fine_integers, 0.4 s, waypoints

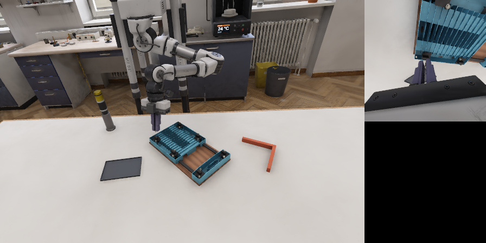R 623 76 85, 26 -10 -96, 36 93 0, 6. Base. Camera 1260 263 573, -81 -9 -58, -6 99 -8
62292,7570,8523,5169,28122,-774,610,0,0,0

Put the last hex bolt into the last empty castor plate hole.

62157,7646,8225,5130,28156,-800,0,-1,3,1
